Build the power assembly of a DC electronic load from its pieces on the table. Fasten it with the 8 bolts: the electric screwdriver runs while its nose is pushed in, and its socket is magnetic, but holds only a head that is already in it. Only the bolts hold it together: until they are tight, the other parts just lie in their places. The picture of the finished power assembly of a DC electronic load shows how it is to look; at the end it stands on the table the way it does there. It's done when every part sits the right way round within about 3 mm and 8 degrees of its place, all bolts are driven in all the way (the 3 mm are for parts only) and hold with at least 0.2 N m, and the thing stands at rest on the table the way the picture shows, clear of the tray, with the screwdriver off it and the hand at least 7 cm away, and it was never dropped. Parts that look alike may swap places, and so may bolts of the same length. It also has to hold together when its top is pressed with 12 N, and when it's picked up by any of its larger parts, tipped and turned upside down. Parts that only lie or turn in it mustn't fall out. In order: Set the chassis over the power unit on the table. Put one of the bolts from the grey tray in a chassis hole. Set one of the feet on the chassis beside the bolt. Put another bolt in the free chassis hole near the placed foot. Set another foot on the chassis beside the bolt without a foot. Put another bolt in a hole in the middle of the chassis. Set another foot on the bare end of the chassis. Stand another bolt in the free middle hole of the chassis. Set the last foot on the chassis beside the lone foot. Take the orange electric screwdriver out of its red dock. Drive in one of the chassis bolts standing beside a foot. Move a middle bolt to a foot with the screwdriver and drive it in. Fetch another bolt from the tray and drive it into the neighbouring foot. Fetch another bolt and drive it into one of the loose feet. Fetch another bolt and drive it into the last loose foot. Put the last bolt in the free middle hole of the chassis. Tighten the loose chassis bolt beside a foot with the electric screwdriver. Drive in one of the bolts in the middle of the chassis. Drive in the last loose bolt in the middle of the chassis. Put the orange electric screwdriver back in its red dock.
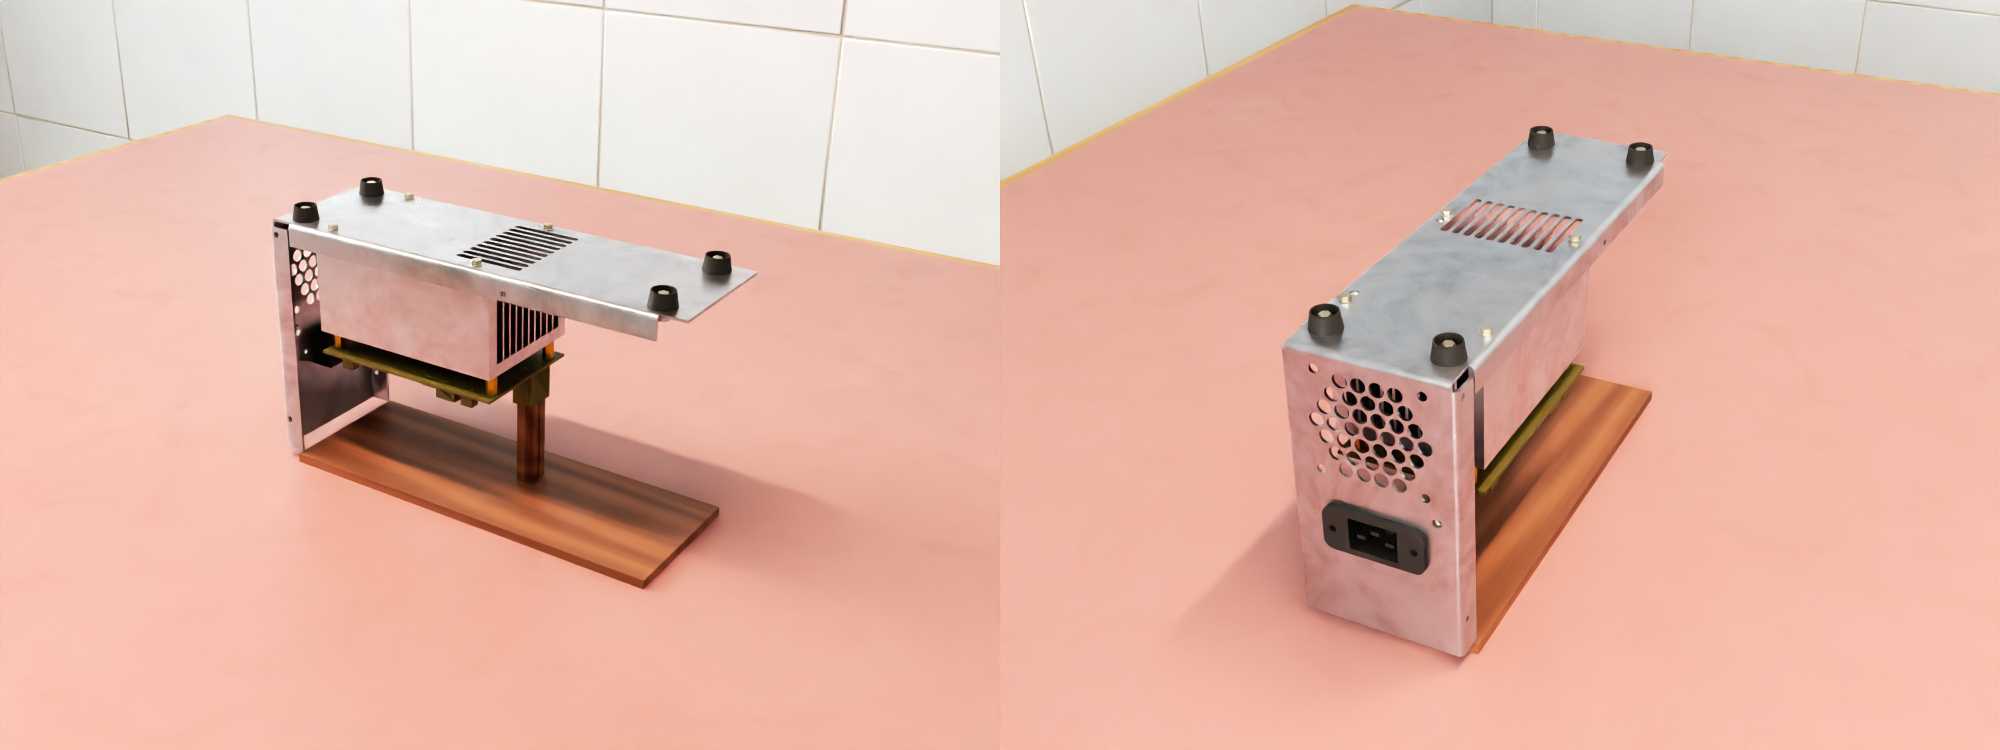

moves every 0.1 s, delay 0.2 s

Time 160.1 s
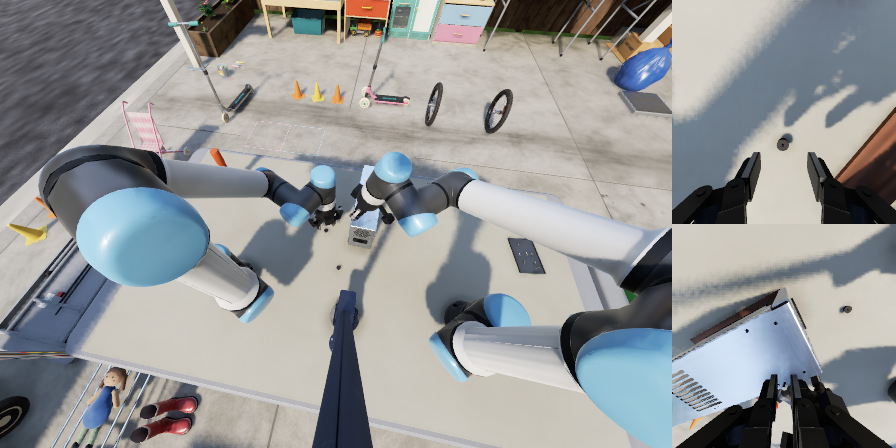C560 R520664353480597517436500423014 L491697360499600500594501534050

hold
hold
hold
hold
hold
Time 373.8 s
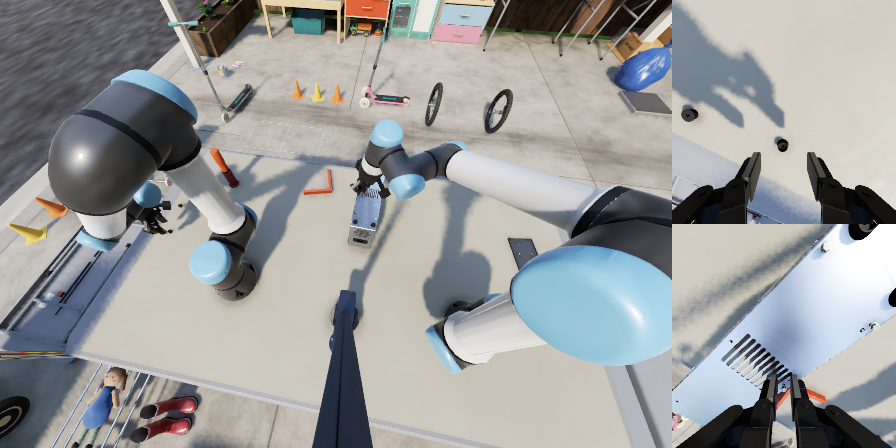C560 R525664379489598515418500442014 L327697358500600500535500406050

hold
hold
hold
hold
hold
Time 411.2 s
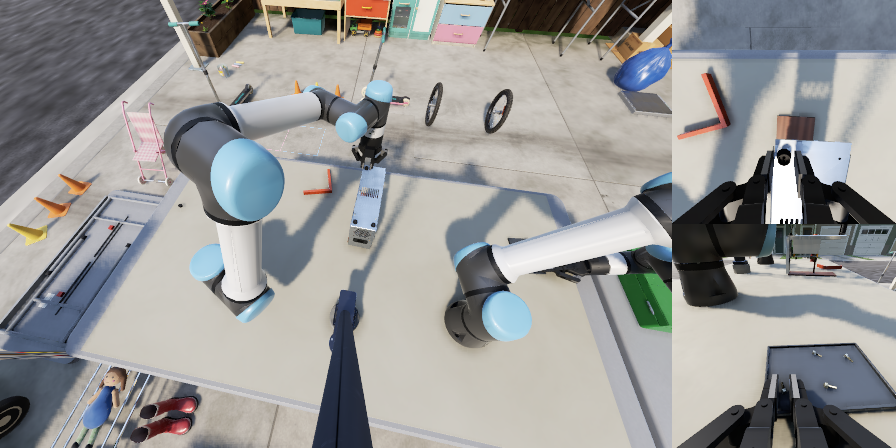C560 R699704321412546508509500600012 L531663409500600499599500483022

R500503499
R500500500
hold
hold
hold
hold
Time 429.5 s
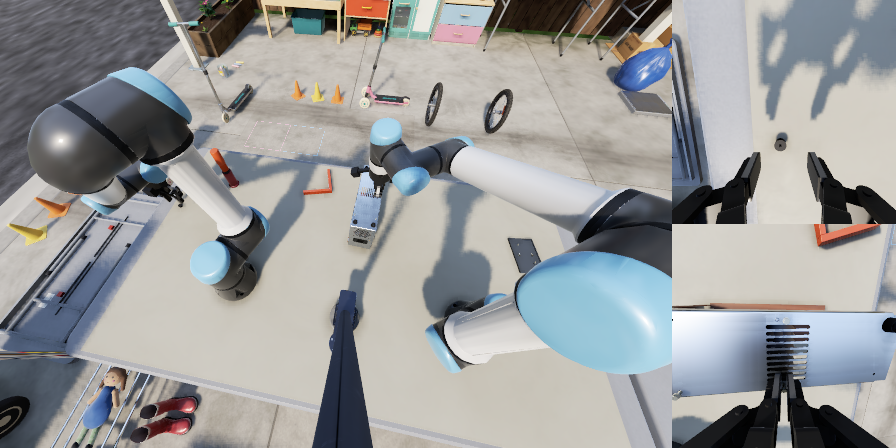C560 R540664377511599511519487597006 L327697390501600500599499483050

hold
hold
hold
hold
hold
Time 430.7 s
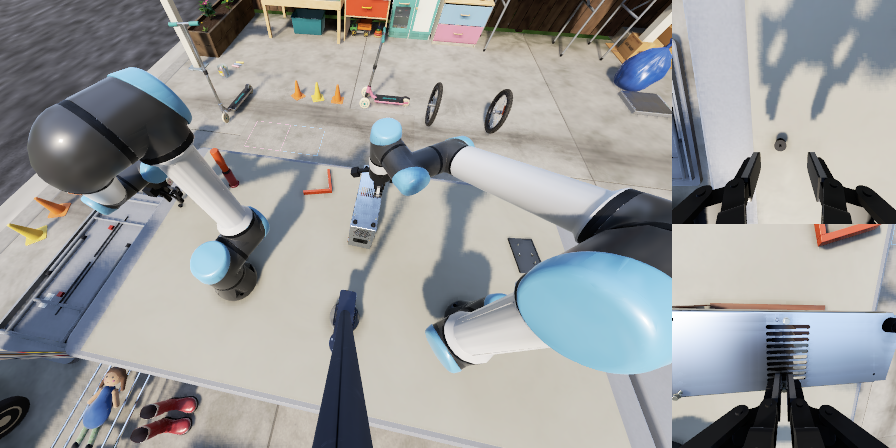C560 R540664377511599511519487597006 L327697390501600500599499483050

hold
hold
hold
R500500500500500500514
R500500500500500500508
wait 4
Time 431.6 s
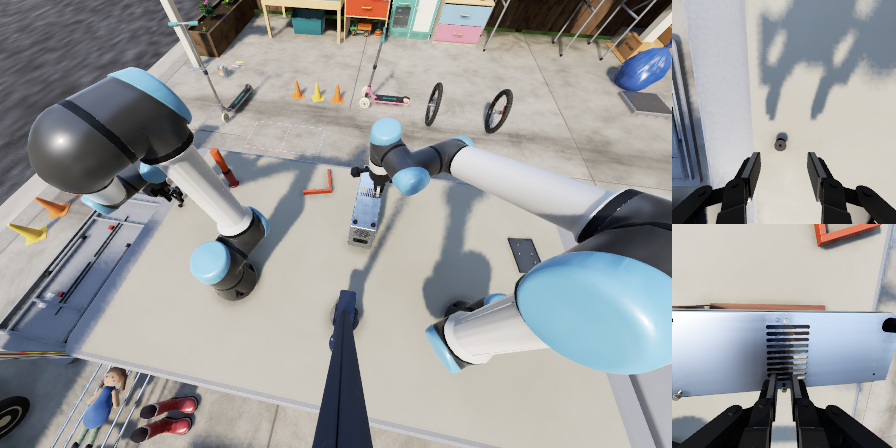C560 R540664377511599511519487597014 L327697390501600500599499483050

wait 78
L500500500499500500478
L500500500497500500500
L499501500495499501500
L499502500492498501500
L498503499489498501500
L497502500486498501500
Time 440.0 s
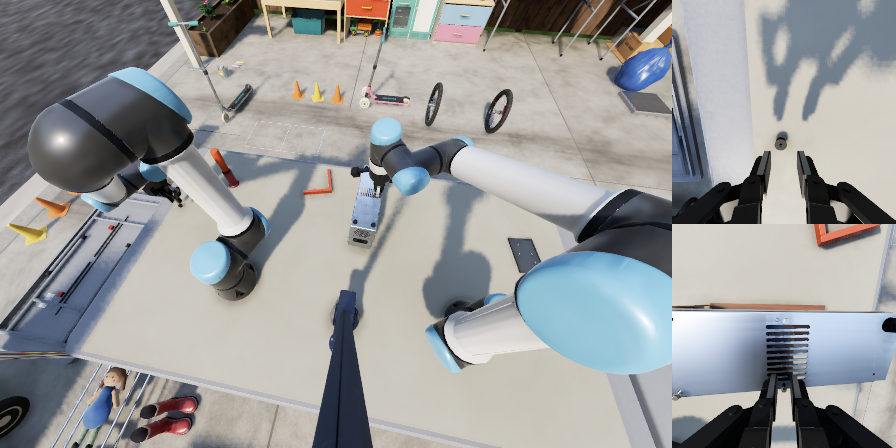C560 R540664377511599511519487597014 L327697390500600494599499484028

L498503500484498501497
L499503500482497501500
L499504500481497501500
L499504501481497502500
L500503501481497502500
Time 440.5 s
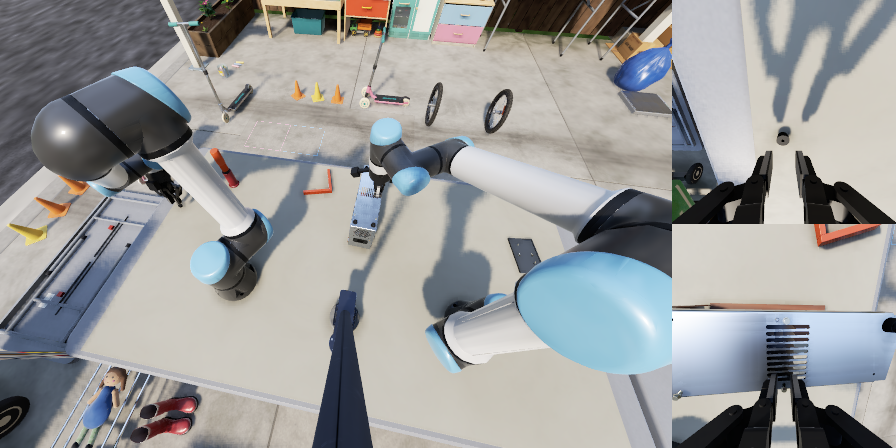C560 R540664377511599511519487597014 L326699390499595470599497489025

L500502501481497501500
L500503502482497501500
L500503502482497502500
L500503502482497502500
L500502501484498501500
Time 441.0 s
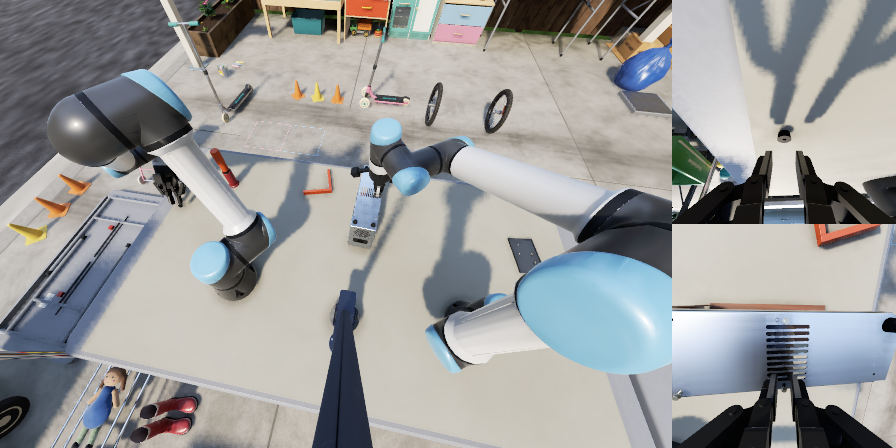C560 R540664377511599511520487597014 L326700390500579439600497495025

L500502501486498501500
L500502501489498501500
L500503500492499501500
L500504500495499501500
L500506500497499500500
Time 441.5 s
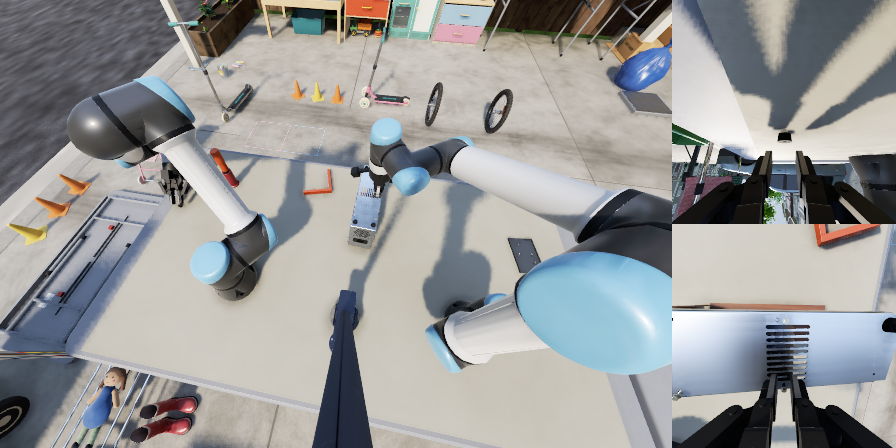C560 R540664377511599511519487597014 L326701391500559419600499500025

L500506500
L500505500
hold
hold
L500500500
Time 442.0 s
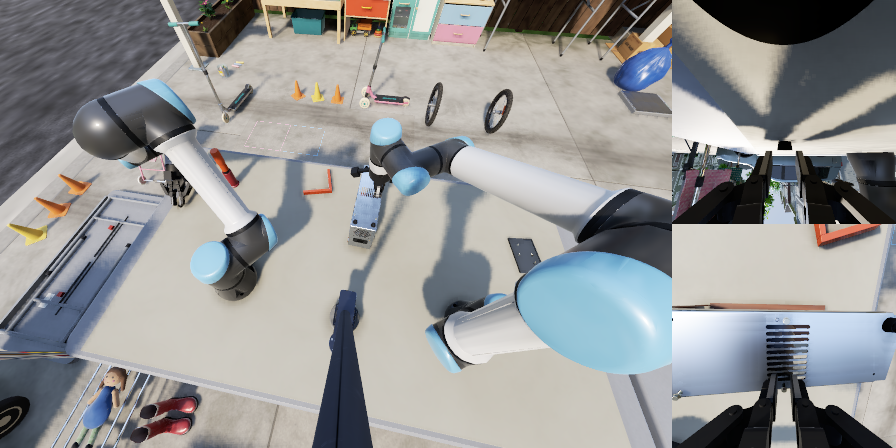C560 R540664377511599511519487597014 L326704391501556417600500501025

hold
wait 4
L500500500500500500474
hold
hold
hold
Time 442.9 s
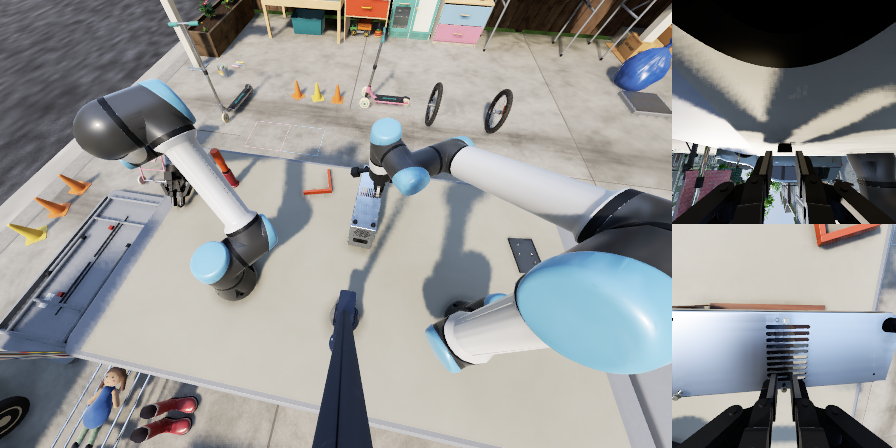C560 R540664377511599511519487597014 L326704391501556417600499501017

hold
L500498500502501500500
L500497499504501500500
L500497499507500500500
L500498499510500500500
L500498499514500500500
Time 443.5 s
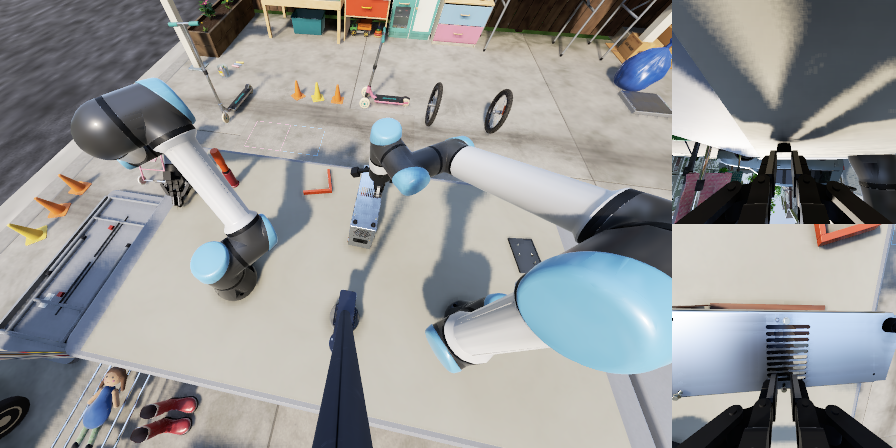C560 R540664377511599511519487597014 L326703391501560420600499500015

L500498499516500500500
L500499499518500500500
L499499498519500500500
L500498498520500500500
L501498499520500500500
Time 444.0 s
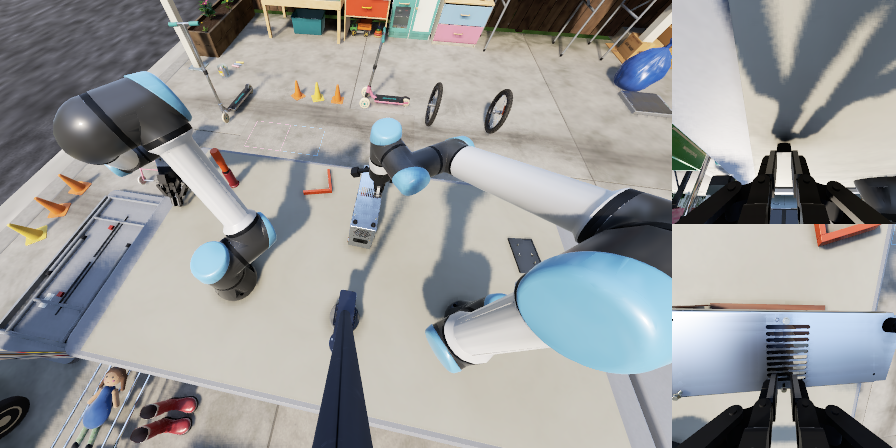C560 R540664377511599511520487597014 L326703390501578438600499501015

L500499499519500500500
L500500498519500500500
L500501498519500500500
L500501498519500501500
L500501498519500500500
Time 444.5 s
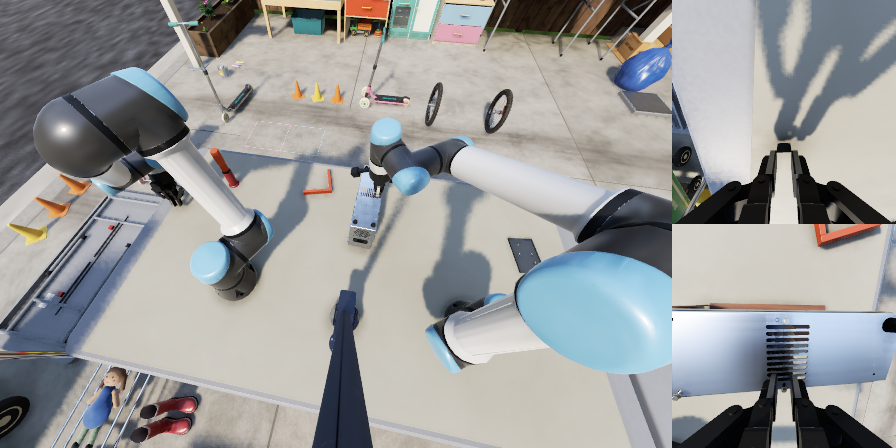C560 R540664377511599511520487597014 L326703390501595470600499500015

L500501498519500500500
L500502498519500500500
L500502499518500500500
L500502499516500499500
L500501499513500500500
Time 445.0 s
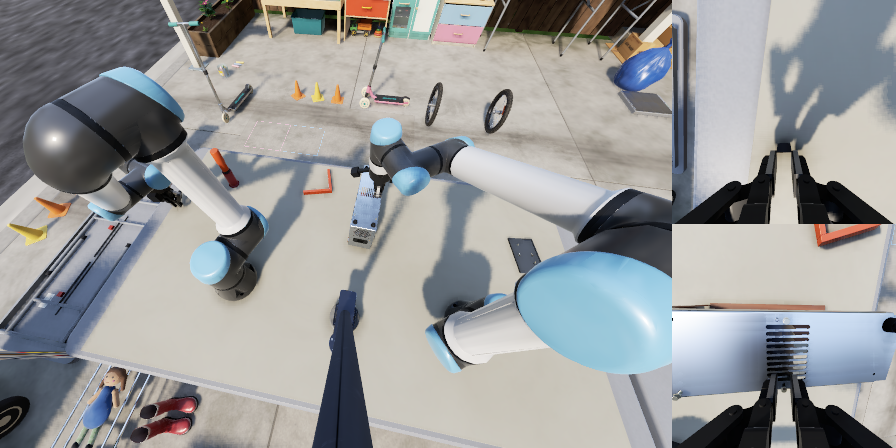C560 R540664377511599511520487597014 L326703389500600504600500500015

L501501499510500500500
L501501499507499500500
L500502499
L499504499501500500500
hold
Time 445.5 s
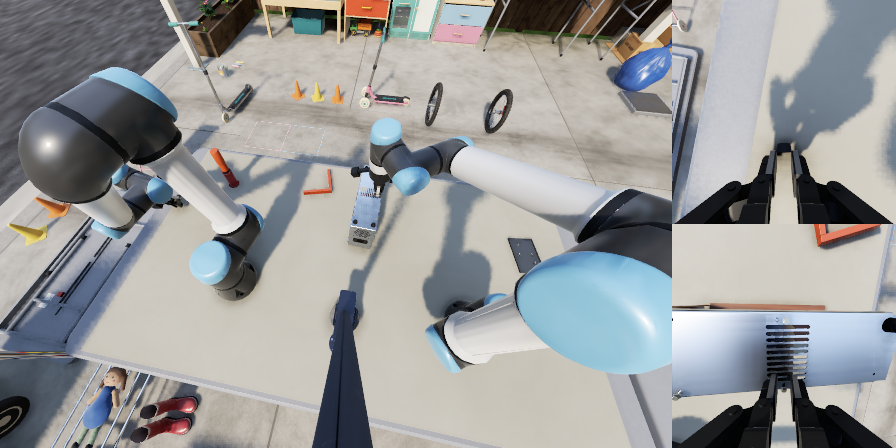C560 R540664377511599511519487597014 L326704389500597523600500501015

hold
hold
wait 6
L500500500500500500514
hold
hold
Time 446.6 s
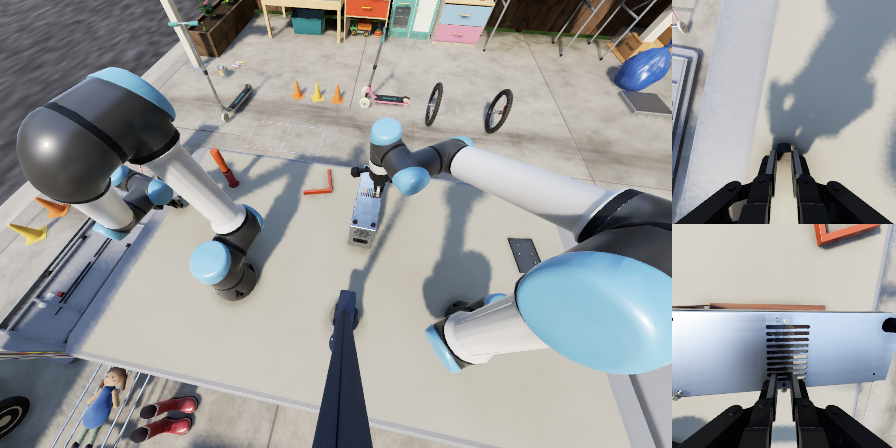C560 R540664377511599511519487597014 L326705388500597524600500501015

hold
hold
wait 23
L500500500499500500503
L500499500497500500500
L501498501495500499500
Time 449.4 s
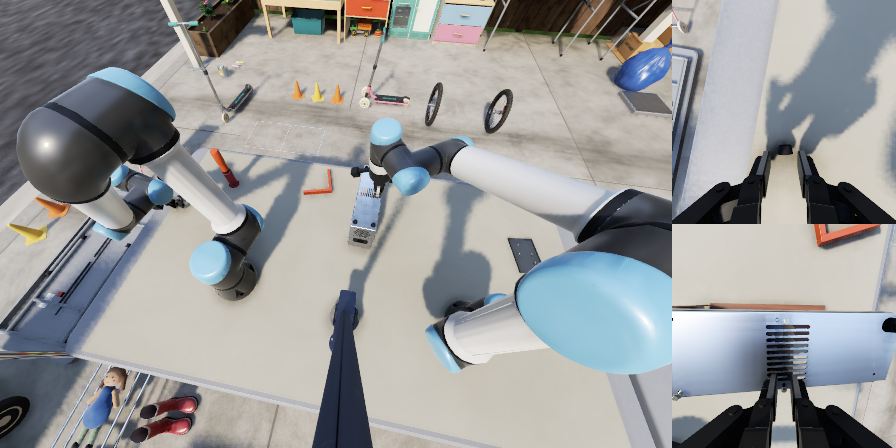C560 R540664377511599511520487597014 L326705388500597523600500501030

L501497501492499499495
L501496500489499499500
L500495501486499499500
L501495501484499499500
L501495501483499500500
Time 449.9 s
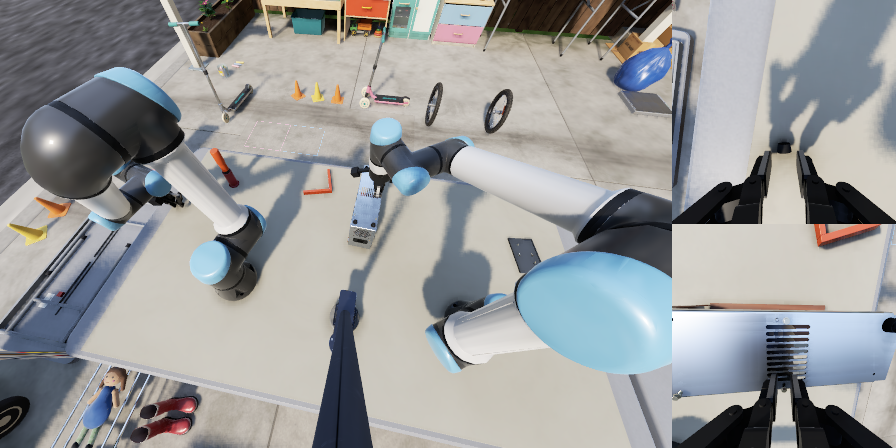C560 R540664377511599511519487597014 L326703389501600509600498502027

L500495502482499500500
L500496502481499499500
L500498501481499499503
L500499501482499499500
L500500502482499499495
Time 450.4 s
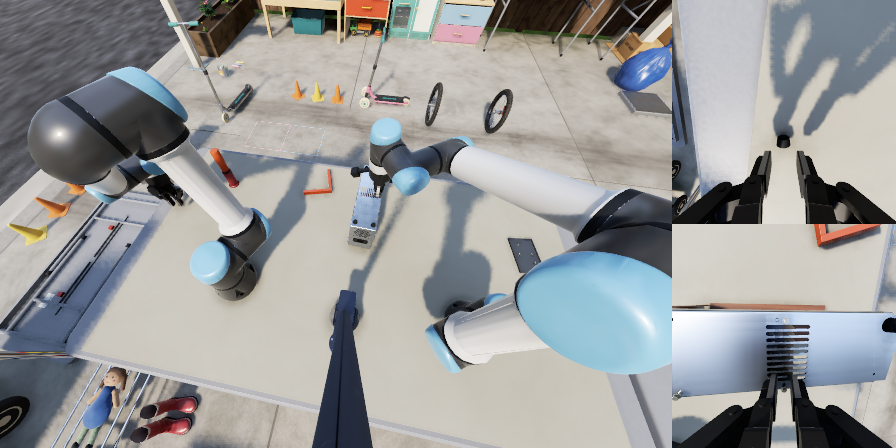C560 R540664377511599511519487597014 L326701389503597477600498504027

L500501502482499499500
L500501502482499499500
L500502502482499499500
L500502502481499499500
L500502502482499499500
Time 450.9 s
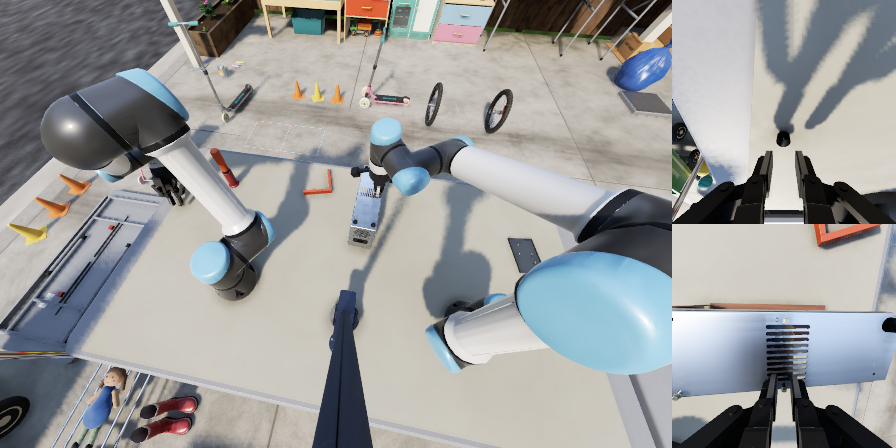C560 R540664377511599511519487597014 L326701390505584446600498507024

L500502502483499499500
L500501501485499499500
L500501501488499499500
L500501501491499500500
L500503501493499500500
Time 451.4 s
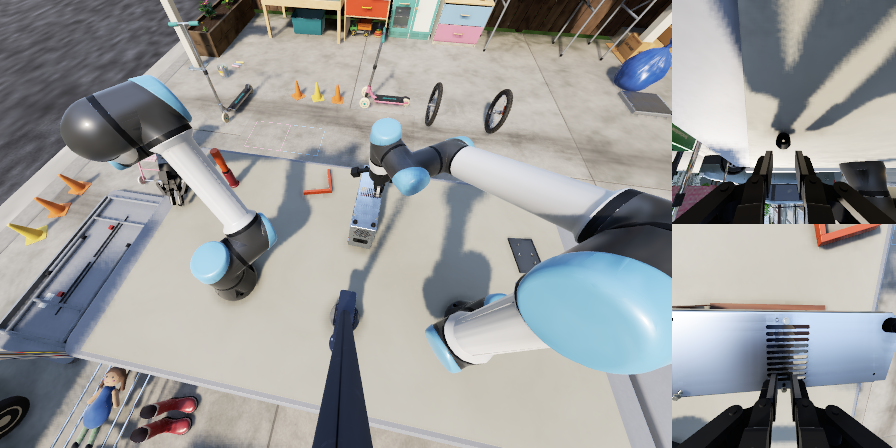C560 R540664377511599511519487597014 L326701391507564424600499508024

L500505500495500500500
L501506500
L501506500
L500504500
L500503500
